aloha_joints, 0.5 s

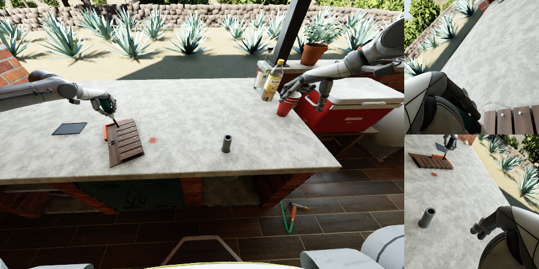R joints 122 101 -113 119 123 -51 -20, 539 -378 281, 0 0 -100, 64 77 0, 104, tips 9 -10 133, 26 112 135, 7 112 136, -11 43 71. L joints 71 83 -77 96 94 -37 -4, 710 439 147, 11 5 -99, -84 54 -6, 23, tips 16 -32 133, 25 -67 135, 6 -74 136, -12 -64 131. Torso joints 615. Base. Camera 134 -4 555, 69 -3 -72, -4 -100 0
[1.241, 1.440, -1.337, 1.681, 1.640, -0.653, -0.076, 0.22, 0.016, -0.032, 0.133, 0.025, -0.067, 0.135, 0.006, -0.074, 0.136, -0.012, -0.064, 0.131, 2.121, 1.762, -1.970, 2.069, 2.142, -0.883, -0.347, 1.00, 0.009, -0.010, 0.133, 0.026, 0.112, 0.135, 0.007, 0.112, 0.136, -0.011, 0.043, 0.071, 0.615, 0.000, 0.000, 0.000]

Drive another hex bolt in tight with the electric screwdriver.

[1.237, 1.438, -1.338, 1.678, 1.641, -0.651, -0.078, 0.07, 0.021, -0.058, 0.123, 0.023, -0.057, 0.132, 0.006, -0.060, 0.131, -0.012, -0.060, 0.129, 2.121, 1.761, -1.970, 2.068, 2.143, -0.883, -0.347, 1.00, 0.009, -0.010, 0.134, 0.026, 0.112, 0.135, 0.007, 0.112, 0.136, -0.011, 0.043, 0.070, 0.615, 0.000, 0.000, 0.000]
